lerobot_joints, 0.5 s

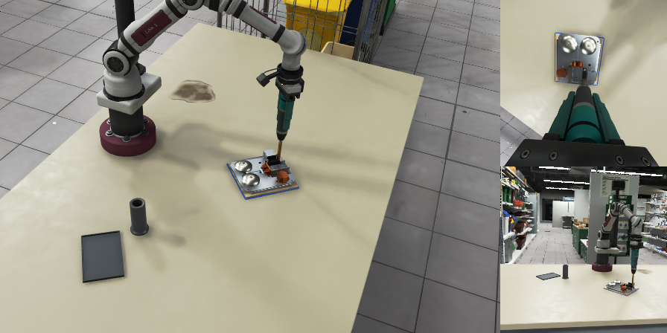R joints -10 38 78 -21 76 -54, 466 81 931, 0 0 -100, -68 74 0, 33. Camera 786 -1160 1820, -24 73 -64, 93 36 7
{"j1.pos": -9.9, "j2.pos": 37.9, "j3.pos": 77.7, "j4.pos": -21.4, "j5.pos": 76.0, "j6.pos": -53.9, "grip.pos": 41}

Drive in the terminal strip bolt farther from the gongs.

{"j1.pos": -10.1, "j2.pos": 38.1, "j3.pos": 77.6, "j4.pos": -21.7, "j5.pos": 75.8, "j6.pos": -111.1, "grip.pos": 39}
